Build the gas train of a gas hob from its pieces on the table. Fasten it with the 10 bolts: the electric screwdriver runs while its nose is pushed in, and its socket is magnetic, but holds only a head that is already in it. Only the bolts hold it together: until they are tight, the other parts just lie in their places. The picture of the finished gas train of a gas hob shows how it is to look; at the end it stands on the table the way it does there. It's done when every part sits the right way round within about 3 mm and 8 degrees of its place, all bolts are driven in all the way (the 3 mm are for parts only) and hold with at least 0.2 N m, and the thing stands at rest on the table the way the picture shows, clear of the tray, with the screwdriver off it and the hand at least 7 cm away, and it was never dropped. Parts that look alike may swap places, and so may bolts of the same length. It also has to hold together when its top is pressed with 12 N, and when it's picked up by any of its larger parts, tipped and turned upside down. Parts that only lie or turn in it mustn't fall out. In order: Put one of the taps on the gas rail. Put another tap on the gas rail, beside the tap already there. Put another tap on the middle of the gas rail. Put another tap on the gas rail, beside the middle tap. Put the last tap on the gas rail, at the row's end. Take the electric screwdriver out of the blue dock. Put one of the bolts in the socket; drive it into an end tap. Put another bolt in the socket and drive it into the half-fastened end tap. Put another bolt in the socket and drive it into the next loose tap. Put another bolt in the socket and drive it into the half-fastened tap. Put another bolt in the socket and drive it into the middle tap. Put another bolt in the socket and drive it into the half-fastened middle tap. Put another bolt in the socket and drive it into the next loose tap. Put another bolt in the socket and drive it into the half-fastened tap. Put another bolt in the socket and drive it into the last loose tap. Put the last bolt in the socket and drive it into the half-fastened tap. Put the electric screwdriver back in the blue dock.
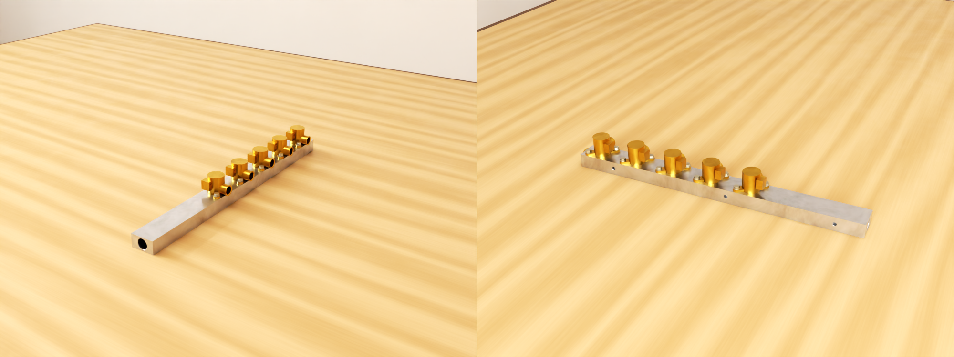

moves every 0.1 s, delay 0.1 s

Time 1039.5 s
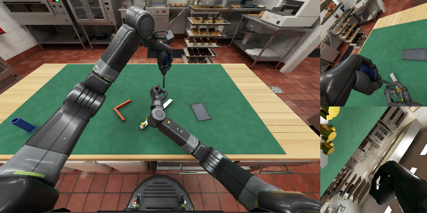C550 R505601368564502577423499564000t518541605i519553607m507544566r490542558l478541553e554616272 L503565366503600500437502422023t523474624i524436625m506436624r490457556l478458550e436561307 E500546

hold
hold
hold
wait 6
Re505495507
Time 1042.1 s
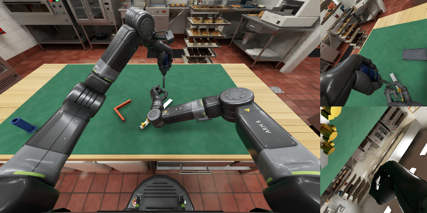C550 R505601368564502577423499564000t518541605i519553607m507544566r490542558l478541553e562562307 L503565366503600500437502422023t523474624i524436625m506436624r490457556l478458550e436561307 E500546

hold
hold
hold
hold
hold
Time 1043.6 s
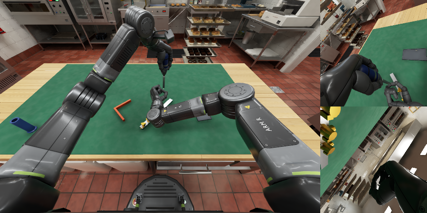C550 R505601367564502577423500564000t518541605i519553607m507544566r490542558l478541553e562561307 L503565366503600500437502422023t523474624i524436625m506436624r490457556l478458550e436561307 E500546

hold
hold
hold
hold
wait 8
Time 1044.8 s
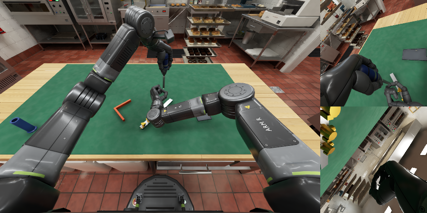C550 R505600367564502577423500564000t518541605i519553607m507544566r490542558l478541553e562561307 L503565366503600500437502422023t523474624i524436625m506436624r490457556l478458550e436561307 E500546

hold
hold
hold
hold
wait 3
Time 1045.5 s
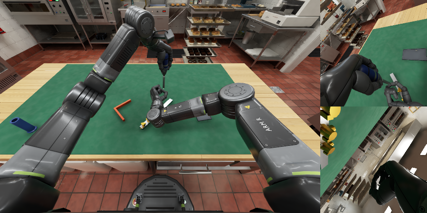C550 R505600367564502577423500564000t518541605i519553607m507544566r490542558l478541553e562561307 L503565366503600500437502422023t523474624i524436625m506436624r490457556l478458550e436561307 E500546

Rt500502499i500498499r500500501
R498499495t501507496i501493496l501500501
R494499491t502513492i503488492l501500500
R494500484498500502500t502516490i503485490m500501499r500500498l500500499 Lt498467487
R497501478495500505500i503486491m500501498l500501498
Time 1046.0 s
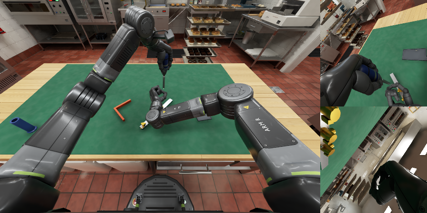C550 R503601364564504577423500564000t518542605i519552606m507544566r490542559l479541553e561562307 L503565366503600500437502422023t523474624i524436625m506436624r490457556l478458550e436561307 E500546

R507502472490500510500t502516489m500501498r500501497e516500498 L498500496
R516503470486501514500t503517489i503485490m500500498l500501499 L496503492
R529503470482501518500m500500498l500500499 L491508486500501500500
R538505471479501521500 L487511480e478514494
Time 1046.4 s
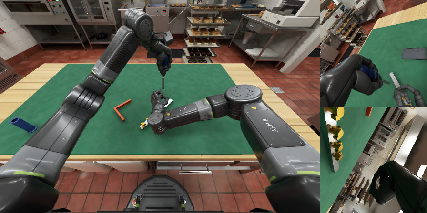C549 R513606357561529574423498564000t518543606i519551607m507545563r490543556l478542551e576565309 L505569367504600500437503422023t523474624i524436625m506436624r490457556l478458550e438566309 E500546

R539504475478501522500t503517488i504484489 L482516475500502500500e468513492
R534503478477501523500 L479519471
R521502483477501523500t503518488 L477521469499502500500
R510501487476501524500i504484488e537493479 L476521468499503500500
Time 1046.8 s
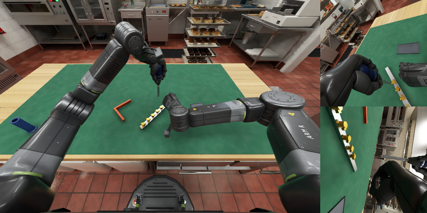C550 R521607344547567558426495567000t518542606i519551608m507545563r490543556l478542551e595562297 L493574353504600501435503424023t523474624i524436625m506436624r490457556l478458550e420571302 E500546

R498500493476501524500t503517488i504485489 L476521468
R489499498476501524500t502515490i503487491m500500501 L477521468500502500500
R484500500475500525500r499500501l500500501 L477522469499502500500
R483500500475500525500 L477521470499503500500
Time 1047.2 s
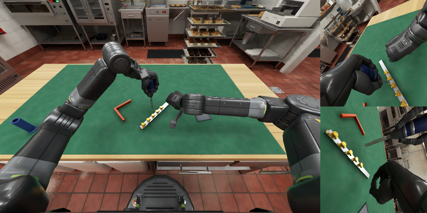C550 R517609342520593529428494569000t518543607i519551608m507545563r490543556l478542551e602561292 L484584341504600500433503426023t523474624i524436625m506436624r490457556l478458550e408580294 E500546

R483501500476501524500t502514490m500500501 L478521470
R483503501476501524500 L479522469500502501500
R484504501476501524500 L482521474500502501500
R484504501476501525500 L485521479
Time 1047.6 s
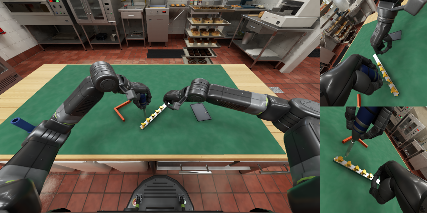C550 R509611341488599496431495572000t518543607i519551608m507545564r489543557l478542552e603564291 L476594329503600500430502428023t523474624i524436625m506436624r490457556l478458550e398587283 E500546

R483503501476500525500 L490518487499501500500
R483504501476500525500 L494515491
R483505500476501524500 L498510496
R482506499476501524500 L500507498
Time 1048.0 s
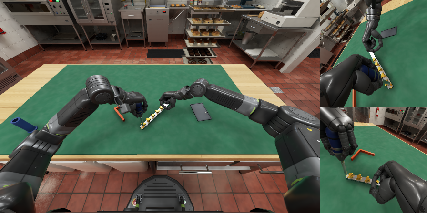C549 R506614344460586468432496573000t518543607i519551608m507545564r489543557l478542552e605572295 L477602329503600499430502428023t523474624i524436625m506436624r490457556l478458550e398591281 E500546

R481506499476501525500 L501503499
R481506498476501524500
R480506496479501522500
R479505492482500519500e478527496
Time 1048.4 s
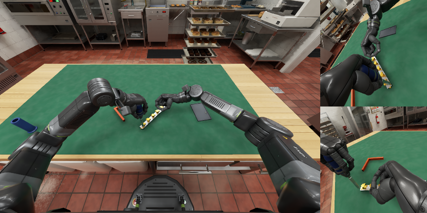C550 R494613339436554445434499576000t518543607i519551608m507545564r489543557l478542552e593585289 L473602325503600499430502429023t523474624i524436625m506436624r490457556l478458550e394590276 E500546

R480504489487500514500
R482503489491500509500
R486501491
R490499492
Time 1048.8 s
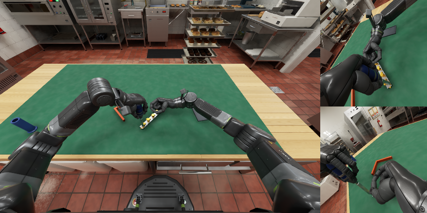C549 R490616339429532437434501575000t518543607i519551608m507545564r489543557l478542552e591595291 L477604329503600499430502428023t523474624i524436625m506436624r490457556l478458550e398592280 E500546

R495498495
R499499497500500500500
hold
hold
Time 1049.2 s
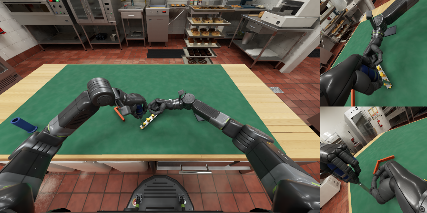C549 R488616338429531437434501575000t518543607i519551608m507545564r489543557l478542552e590597291 L477604329503600499430502428023t523474624i524436625m506436624r490457556l478458550e398592280 E500546

R500499499
hold
hold
hold
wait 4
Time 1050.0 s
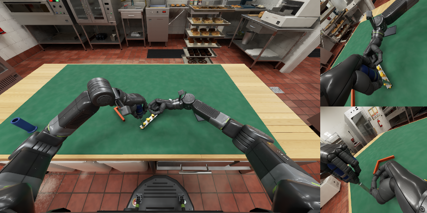C549 R488616338429531437434501575000t518543607i519551608m507545564r489543557l478542552e590597291 L477604329503600499430502428023t523474624i524436625m506436624r490457556l478458550e398592280 E500546

hold
hold
hold
hold
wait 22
